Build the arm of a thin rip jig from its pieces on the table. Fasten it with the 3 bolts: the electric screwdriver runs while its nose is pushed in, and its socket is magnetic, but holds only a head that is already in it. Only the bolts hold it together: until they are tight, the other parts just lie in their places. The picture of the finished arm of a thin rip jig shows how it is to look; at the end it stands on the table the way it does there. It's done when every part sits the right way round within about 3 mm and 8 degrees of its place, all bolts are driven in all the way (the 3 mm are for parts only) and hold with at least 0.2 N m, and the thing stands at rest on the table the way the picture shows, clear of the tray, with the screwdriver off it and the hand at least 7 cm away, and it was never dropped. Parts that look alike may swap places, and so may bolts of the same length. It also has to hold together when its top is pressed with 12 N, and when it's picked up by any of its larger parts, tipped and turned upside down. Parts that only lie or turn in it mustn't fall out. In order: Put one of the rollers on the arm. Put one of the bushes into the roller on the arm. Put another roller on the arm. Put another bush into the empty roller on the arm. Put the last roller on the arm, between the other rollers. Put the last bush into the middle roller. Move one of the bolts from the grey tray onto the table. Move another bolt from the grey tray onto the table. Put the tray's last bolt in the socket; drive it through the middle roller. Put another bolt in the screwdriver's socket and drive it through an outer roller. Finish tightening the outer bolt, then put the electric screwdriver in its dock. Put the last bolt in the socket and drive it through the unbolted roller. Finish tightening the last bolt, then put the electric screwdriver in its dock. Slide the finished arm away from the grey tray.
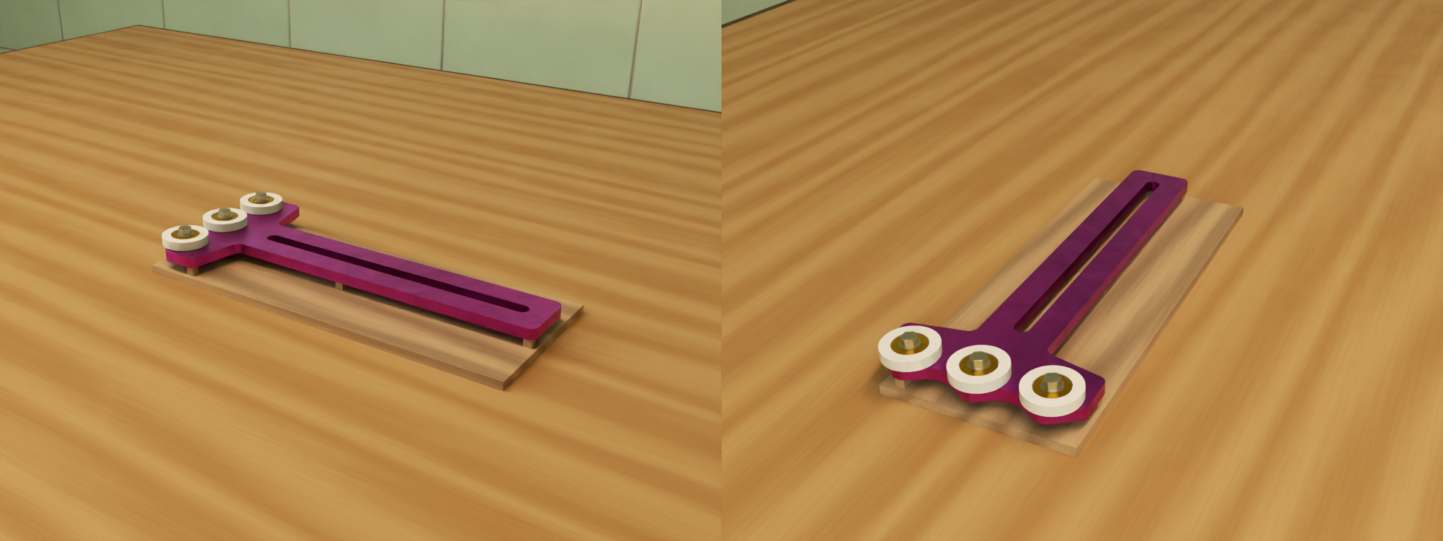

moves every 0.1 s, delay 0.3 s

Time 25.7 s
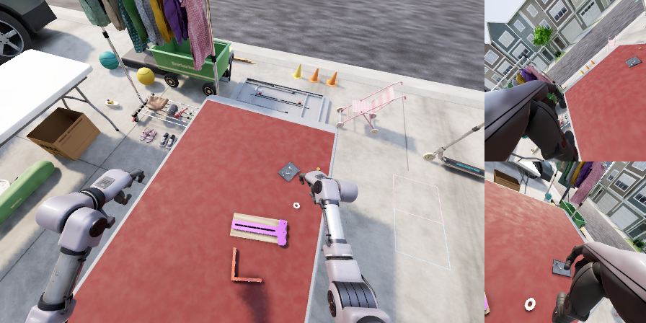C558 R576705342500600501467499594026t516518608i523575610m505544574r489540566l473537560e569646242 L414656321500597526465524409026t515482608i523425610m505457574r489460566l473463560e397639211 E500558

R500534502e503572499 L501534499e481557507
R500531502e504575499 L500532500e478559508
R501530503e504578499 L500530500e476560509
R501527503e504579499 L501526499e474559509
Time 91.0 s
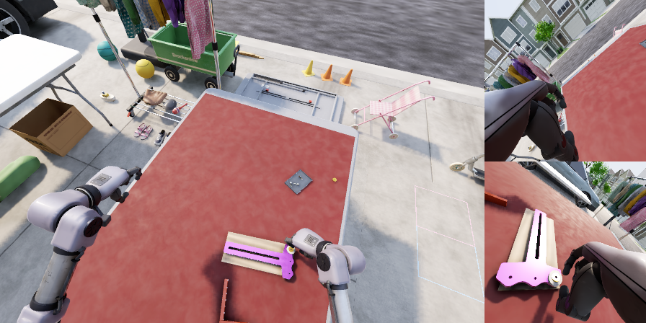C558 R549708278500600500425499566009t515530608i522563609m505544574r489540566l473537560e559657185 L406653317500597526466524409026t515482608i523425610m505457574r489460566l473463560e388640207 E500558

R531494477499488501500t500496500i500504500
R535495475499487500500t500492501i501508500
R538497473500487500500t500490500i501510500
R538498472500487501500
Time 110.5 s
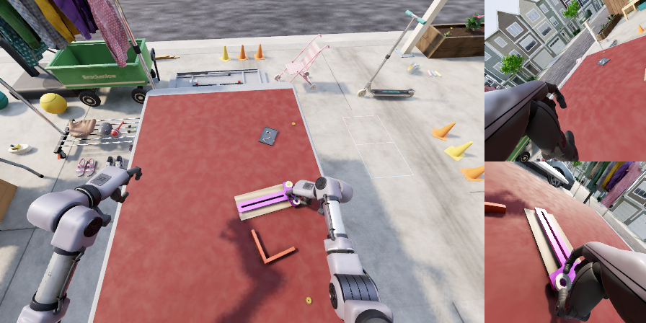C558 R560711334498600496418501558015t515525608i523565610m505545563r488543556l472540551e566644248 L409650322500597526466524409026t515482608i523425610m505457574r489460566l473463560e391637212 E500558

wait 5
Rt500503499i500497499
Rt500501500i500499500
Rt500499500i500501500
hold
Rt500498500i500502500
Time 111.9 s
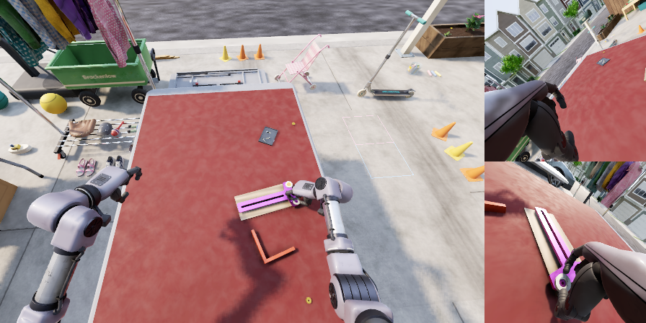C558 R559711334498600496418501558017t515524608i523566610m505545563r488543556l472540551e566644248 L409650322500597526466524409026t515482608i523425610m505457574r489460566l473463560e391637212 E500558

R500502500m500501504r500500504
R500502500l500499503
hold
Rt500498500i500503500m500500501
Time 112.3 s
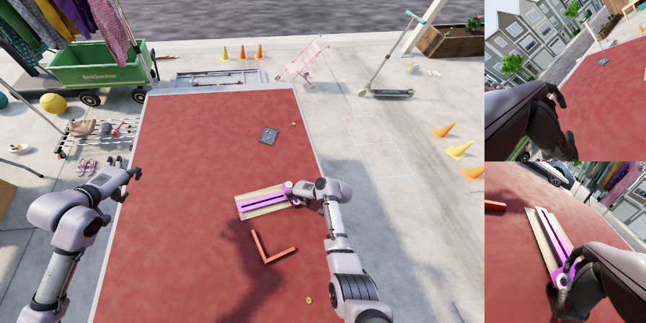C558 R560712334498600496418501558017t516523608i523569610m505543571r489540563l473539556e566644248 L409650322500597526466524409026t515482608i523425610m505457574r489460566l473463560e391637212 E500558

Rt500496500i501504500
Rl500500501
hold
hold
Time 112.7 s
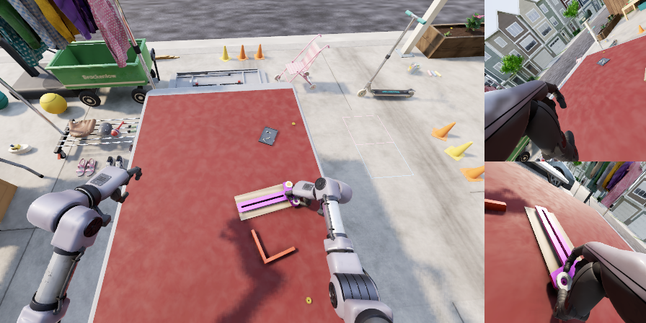C558 R560713334498600496418501558019t516523608i523570610m505543574r489540566l473538559e566644248 L409650322500597526466524409026t515482608i523425610m505457574r489460566l473463560e391637212 E500558

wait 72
R500499500
R500497500
R502494499
R503491498
R507488495500501500500
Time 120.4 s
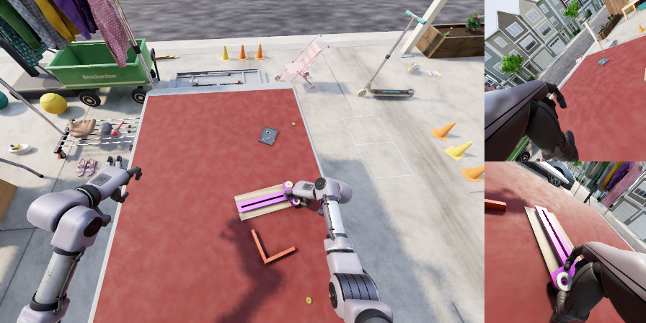C558 R560712334498600496418501558023t516520608i523573610m505543574r489540566l473538560e566644248 L409650322500597526466524409026t515482608i523425610m505457574r489460566l473463560e391637212 E500558

R511486492501502500500
R516483488501502499500
R520481484501502498500t500502500i500499500
R524480480501503498500t500505500i500495500
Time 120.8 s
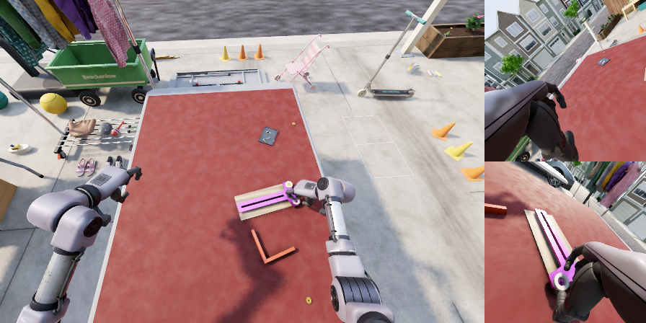C558 R561708333498600496419501558023t516520608i523573610m505543574r489540566l473538560e568645245 L409650322500597526466524409026t515482608i523425610m505457574r489460566l473463560e391637212 E500558

R527480476501504499500t500505500
R530479473502503498500t500503499i500497499l500500499
R531480470502503498500t500508497i499492496m500500497r500500498l500500498
R530482468502502498500t501515495i499487494r500500497l500500497
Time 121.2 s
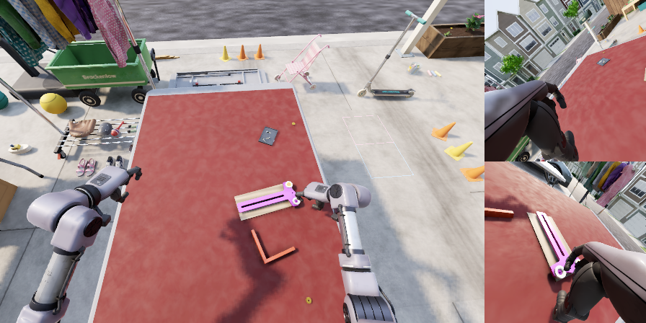C558 R570700326501600499421502561021t516522608i523571610m505543574r489540566l473538560e575648235 L409650322500597526466524409026t515482608i523425610m505457574r489460566l473463560e391637212 E500558

R528484466502501498500t501515495i499487494m500500497r500500497
R524487463502500498500t500494503i501506504m500500503r500500502l500500502
R521491461501499498500m500500503
R517495459501498499500t499488504
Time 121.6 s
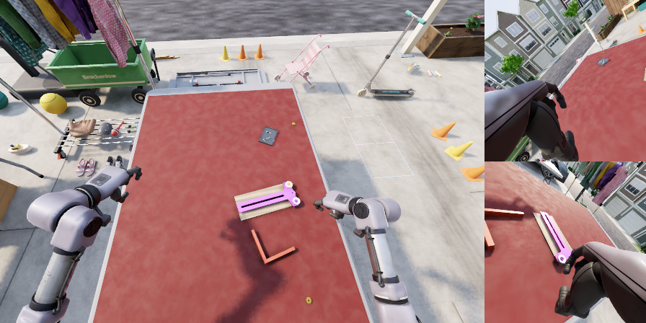C558 R583691313504600502424502565006t516531606i522561606m505544572r489540564l473538558e592647219 L409650322500597526466524409026t515482608i523425610m505457574r489460566l473463560e391637212 E500558

R511499459501497500500
R505504457500496501500i500501500
R499509458499495501500
R494513458498494502500
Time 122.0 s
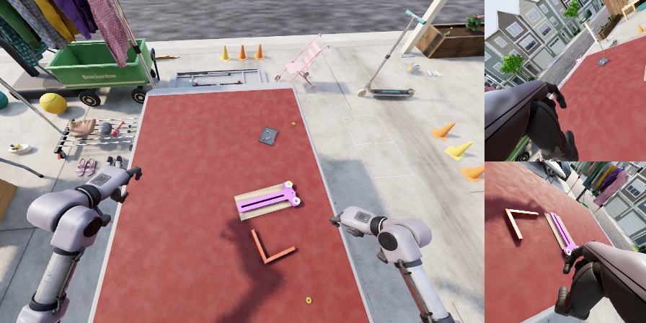C558 R592687296508600505423503564013t516527608i523567610m505543574r489540566l473538560e613634200 L409650322500597526466524409026t515482608i523425610m505457574r489460566l473463560e391637212 E500558

R490515460498493503500
R489516465498494503500
R488515471498495503500
R489512478498495503500
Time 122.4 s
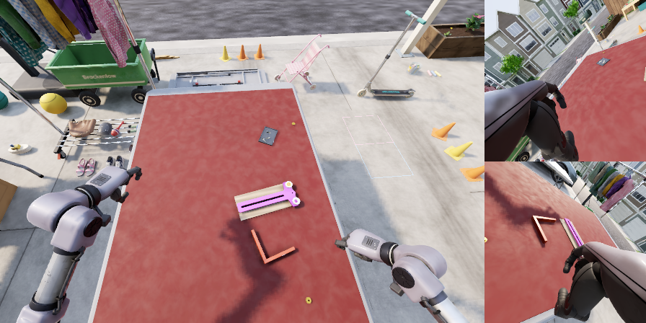C558 R592690278506600504419503558015t516525608i523567610m505543574r489540566l473538560e625617187 L409650322500597526466524409026t515482608i523425610m505457574r489460566l473463560e391637212 E500558

R490510482498496503500
R493507488498498502500
R495504492498499501500
R498502496499499501500
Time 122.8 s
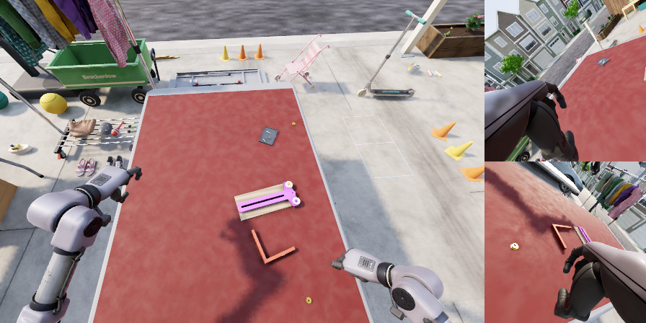C558 R587697264502600502414500551015t516525608i523568610m505543574r489540566l473538560e625615181 L409650322500597526466524409026t515482608i523425610m505457574r489460566l473463560e391637212 E500558

hold
hold
hold
hold
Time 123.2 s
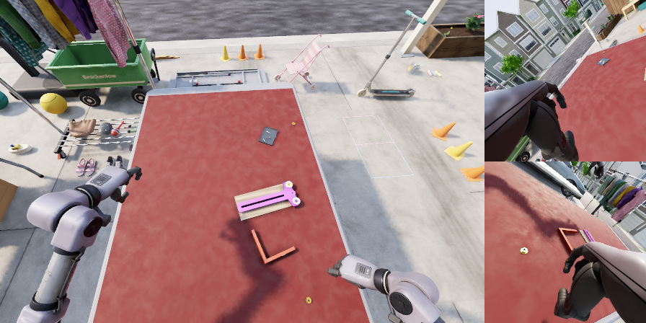C558 R585699260499600500413499549015t516525608i523568610m505543574r489540566l473538560e623616179 L409650322500597526466524409026t515482608i523425610m505457574r489460566l473463560e391637212 E500558

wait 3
B501503497
B502513486
B505528471
B508542457
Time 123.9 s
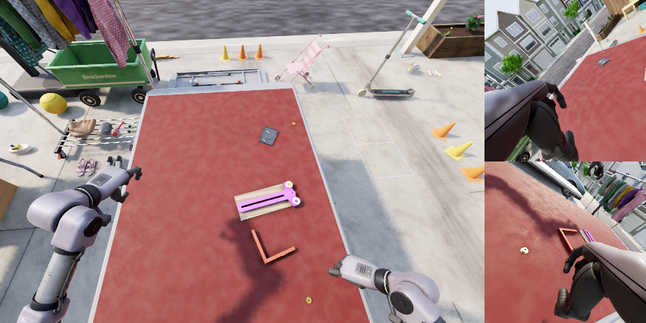C558 R585699260499600500413499549015t516525608i523568610m505543574r489540566l473538560e624616179 L409650322500597526466524409026t515482608i523425610m505457574r489460566l473463560e391637212 E500558

B511551447
R498501501 B512555443
B511552446
B509545454
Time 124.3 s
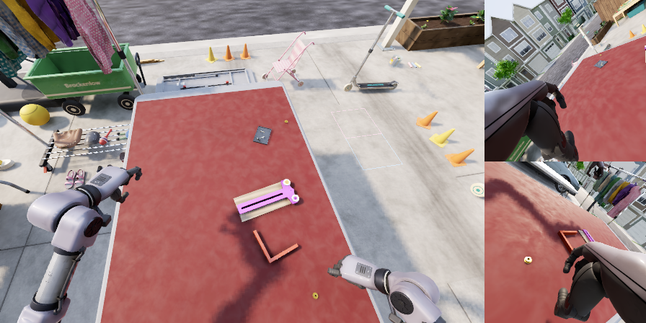C558 R581700261499600500414499551015t516525608i523568610m505543574r489540566l473538560e621617181 L407651327500597526464524410026t515482608i523425610m505457574r489460566l473463560e389638215 E500558

B506532466
R503499500 B504518481
hold
hold
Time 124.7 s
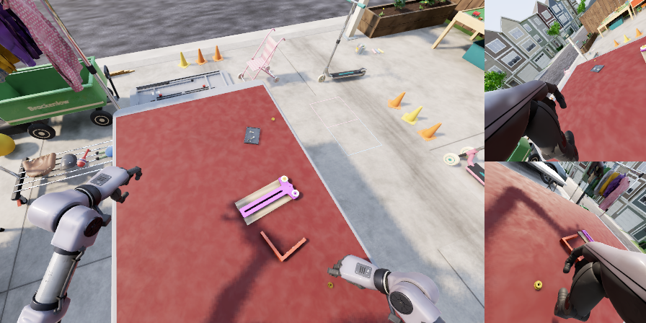C558 R585701256499600500413499550015t516525608i523568610m505543574r489540566l473538560e625618176 L410652320500597526465524409026t515482608i523425610m505457574r489460566l473463560e393639209 E500558

hold
hold
hold
hold
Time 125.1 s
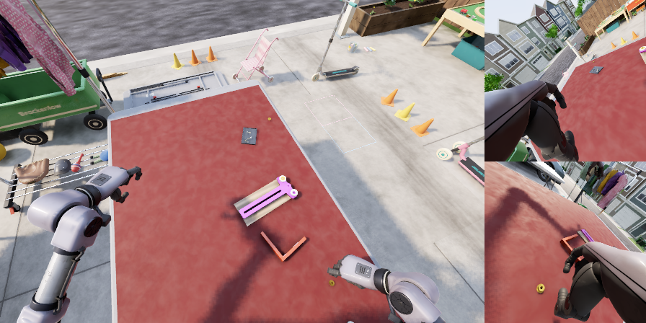C557 R584697258499600500413499549015t516525608i523568610m505543574r489540566l473538560e622614177 L409648321500597526466524409026t515482608i523425610m505457574r489460566l473463560e390635211 E500558

hold
hold
hold
hold
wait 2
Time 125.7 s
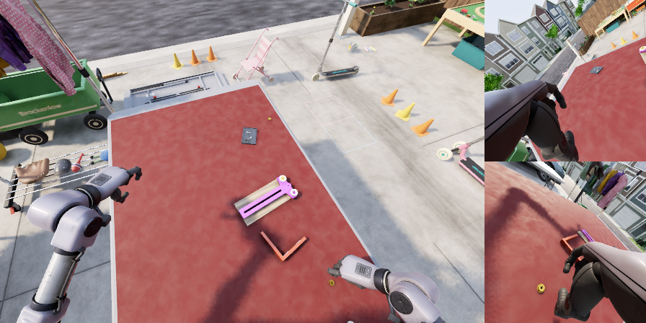C557 R584697259499600500413499549015t516525608i523568610m505543574r489540566l473538560e622614177 L409648321500597526466524409026t515482608i523425610m505457574r489460566l473463560e390635211 E500558

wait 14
R500502500
R499506498
R498513496
R497521494
R496526493
R496526494
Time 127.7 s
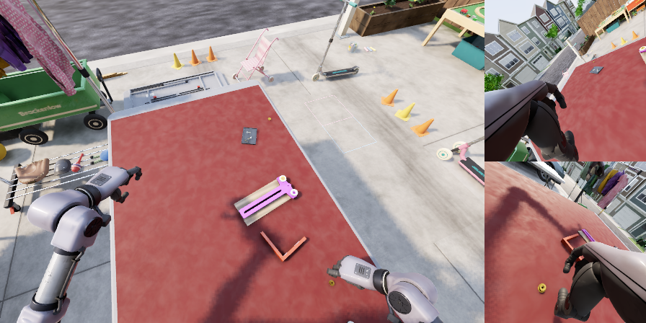C557 R584699258499600500413499549015t516525608i523568610m505543574r489540566l473538560e621616177 L409648321500597526466524409026t515482608i523425610m505457574r489460566l473463560e390635211 E500558

R497523496
R499518498
R500513499
R500509500
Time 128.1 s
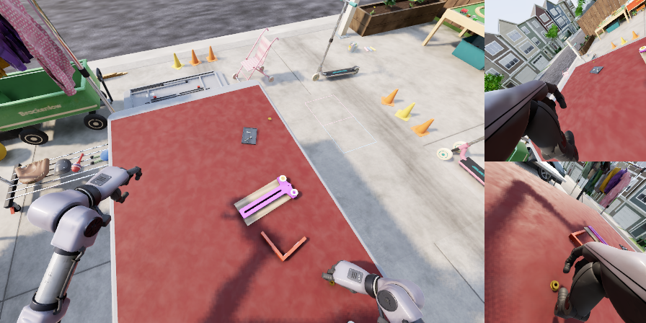C557 R582710255499600500413499549015t516525608i523568610m505543574r489540566l473538560e611625173 L409648321500597526466524409026t515482608i523425610m505457574r489460566l473463560e390635211 E500558

R500506500
R500504500
R500503500
hold
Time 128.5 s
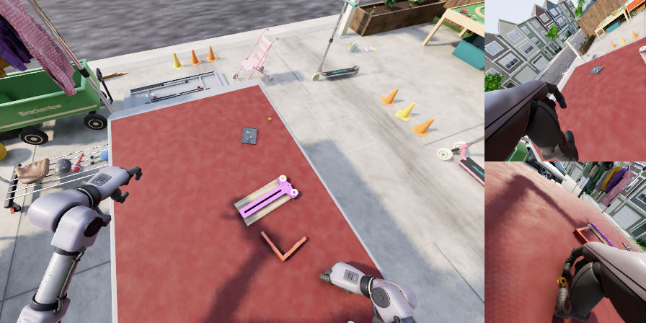C557 R582715255499600500413499549015t516525608i523568610m505543574r489540566l473538560e605630173 L409648321500597526466524409026t515482608i523425610m505457574r489460566l473463560e390635211 E500558

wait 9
Ri500500501
Rt499500501
hold
hold
Rt500501501i500499501
R501500499t500501500i500498500
R501498499t501504499i500496498m500500498r500500498l500500498
Rt501506498i500495497m500500497r500500497
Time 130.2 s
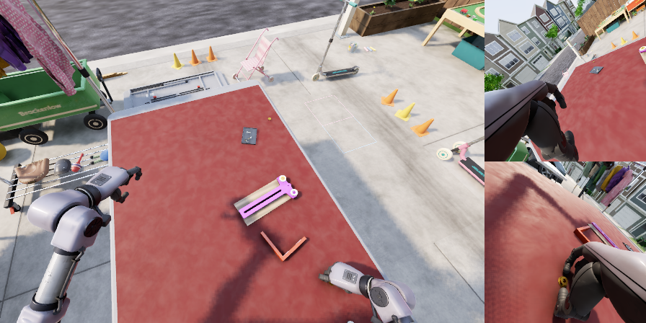C557 R582716255499600500413499549015t515525608i523567610m505543574r489540566l473538560e604631174 L409648321500597526466524409026t515482608i523425610m505457574r489460566l473463560e390635211 E500558

R500499500i500496498m500500497r500500497l500500497
Rt500503499m500500497r500500497
Ri500498500m500500497r500500497l500500498
Rt500502500m500500497r500500497l500500498
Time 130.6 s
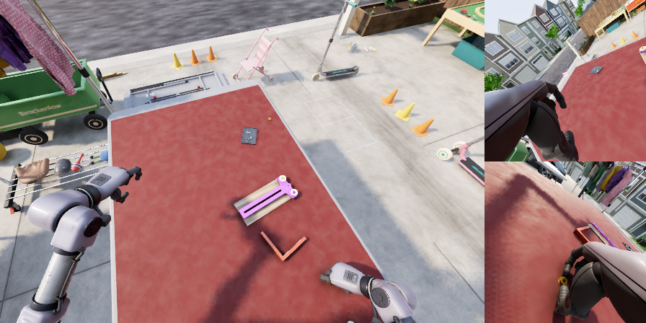C557 R582715255499600500413499549008t516530607i522563608m505544572r489540564l473538558e605630173 L409648321500597526466524409026t515482608i523425610m505457574r489460566l473463560e390635211 E500558

Rt500502500i500498500m500500497r500500497l500500498
Rt500503500i500497500m500500497r500501497l500500498
Rm500500497l500501498
Rt500503500i500497500m500500497r500501498l500501498
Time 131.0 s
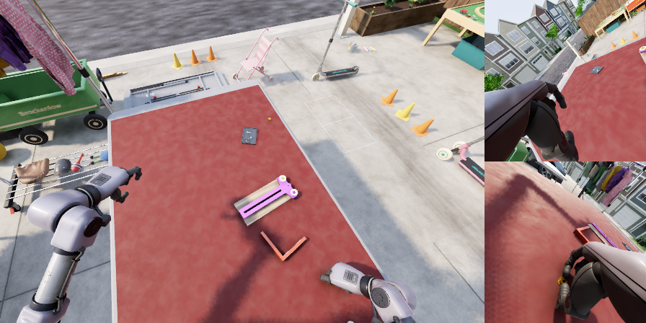C557 R582715255499600500413499549005t516532607i522560607m505544568r489540560l473538555e605630173 L409648321500597526466524409026t515482608i523425610m505457574r489460566l473463560e390635211 E500558

Rr500501498l500501498
Rt500503499i500497499m500501498r500501499
Rt500504499i500496499r500502499l500501499
Rm500501499l500501499
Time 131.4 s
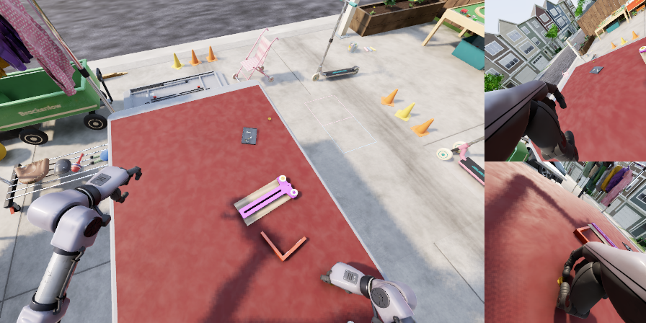C557 R582715255499600500413499549002t516534607i522558608m505544564r488541557l473539553e605630173 L409648321500597526466524409026t515482608i523425610m505457574r489460566l473463560e390635211 E500558

Rl500501499
hold
Ri500496498
hold
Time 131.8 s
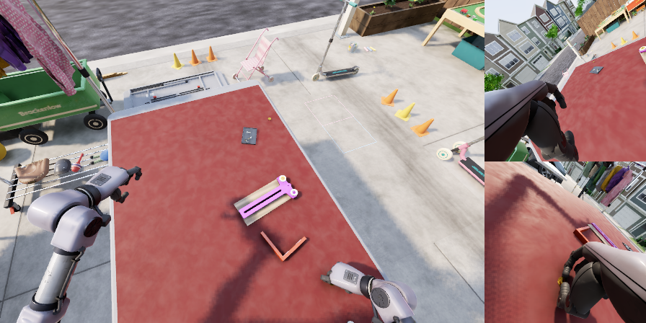C557 R582715255499600500413499549002t516534608i522558609m505545563r488543556l472540551e605630173 L409648321500597526466524409026t515482608i523425610m505457574r489460566l473463560e390635211 E500558

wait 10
Rt501504499
hold
hold
Ri500495498
hold
hold
hold
Lt500498500i500501500
L501500500t500494500i500504500
R500500500 L503500499499501499500t500494500i500505500
R500498500 L505500499499501497500i500505500
R500496500 L507501499498502496500i500504500
R500492500t501505498 L510502498498503495500t500499500
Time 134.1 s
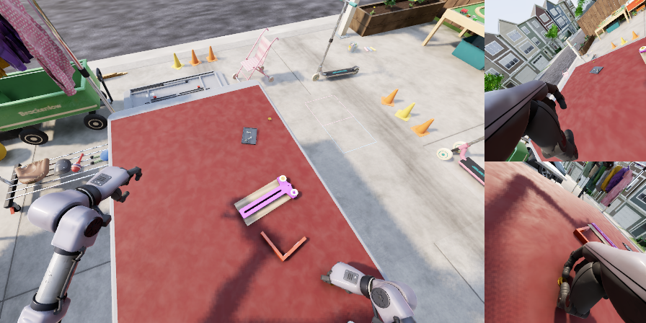C557 R582715255499600500413499549002t516534608i522558609m505545563r488543555l472540551e605630173 L409648321500597526466524409022t516479608i523427610m505457574r489460566l473463560e391635211 E500558

R499489501501500501500 L513502498497503493500t500499500
R496487502502500502500 L516503497496504491500t500500499i500503499l500500499
R492485504503499504500 L519503497496505490500t500495498i499508497m500500497r500500498l500500498
R488483506504499506500 L520502496496505490500t501491497i499510496r500500497l500500497
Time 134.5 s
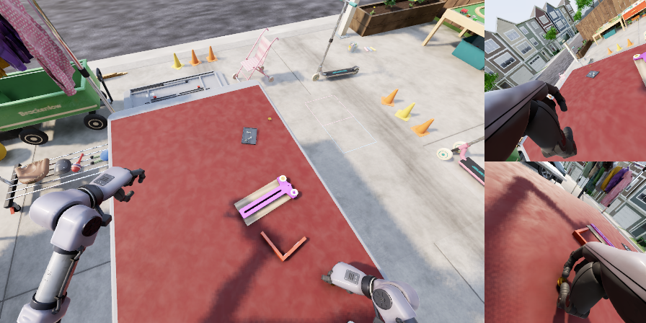C557 R582712255499600500413499549002t516534608i522557609m505545563r488543555l472540551e607629173 L413649320508597523464524410016t516476609i523432609m505457574r489460566l473463560e390635212 E500558

R485482508506499507500 L521502496495505489500t500500501i500497502m500500501r500500501l500500501
R481482509508498509500 L520503496495505489500i501493503
R477483510509498511500 L520504496495505489500
R475484512510497512500 L520504497496505489500
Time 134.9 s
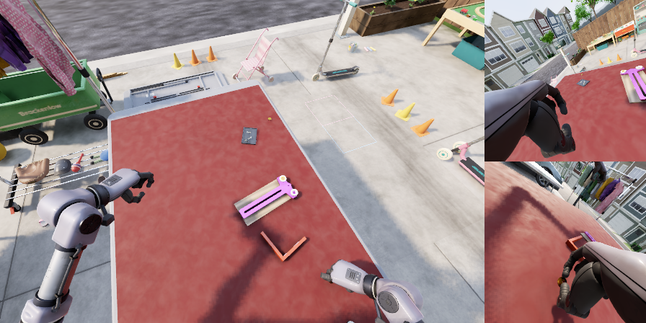C557 R578705257492600505413491548002t516534608i522557609m505545563r488543555l472540551e611625173 L422650318523596516462524411006t516469606i522440606m505456572r489460564l473463557e391636213 E500558

R474485514511497514500 L521503497496505489500
R473485515511497514500 L521503497495505489500
R472485515511498514500 L521504497495505488500
R471485514511498514500t502505498 L520504496495505489500
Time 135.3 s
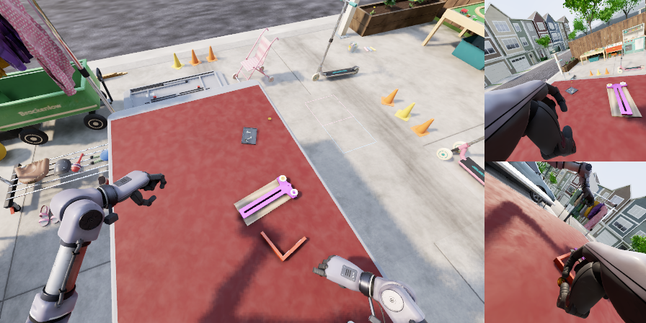C557 R567698263476595519414470542002t516534608i522557609m505545563r488543555l472540551e613623173 L432651316540592507459524412014t516474609i523432610m505457574r489460566l473463560e394637215 E500558

R472486514511497514500 L520504495495505489500
R472486515511497514500 L522503496496506489500
R472485516511497514500 L522504497496506489500
R471485515512497514500 L521504497495505489500
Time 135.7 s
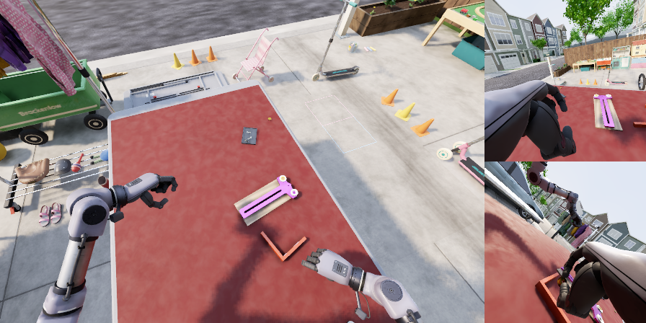C557 R554690269456584533422447532002t516534608i522557609m505545563r488543556l472540551e609628176 L442653314555584496456525414014t516474609i523432610m505457574r489460566l473463560e398640217 E500558

R472486515511497514500 L521504496495505489500
R472486515511497514500 L521504496495505489500
R472486516511497513500 L521503497495505489500
R471486516511497513500 L522503497495505489500
